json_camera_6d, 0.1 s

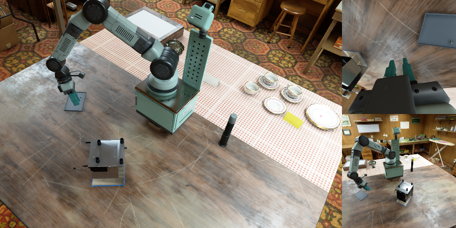R -480 -64 1428, 23 79 57, -24 -52 82, 22. Camera 1198, 10 -66 -75
{"arm": {"position": [-0.480, -0.064, 1.428], "rotation": [-0.944, 0.324, -0.069, -0.239, -0.522, 0.819], "gripper": 0.022}}

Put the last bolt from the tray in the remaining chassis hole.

{"arm": {"position": [-0.488, -0.083, 1.475], "rotation": [-0.926, 0.352, -0.136, -0.331, -0.583, 0.742], "gripper": 0.022}}
